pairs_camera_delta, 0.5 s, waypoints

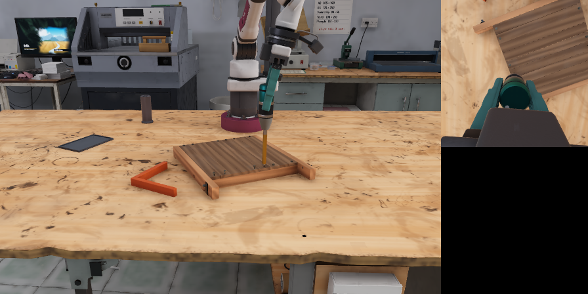R 109 -105 877, -21 92 32, 4 -32 95, 35. Camera 384, -1 -94 -33

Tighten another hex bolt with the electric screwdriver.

position x=+0 y=+7 z=+2 grip=-10
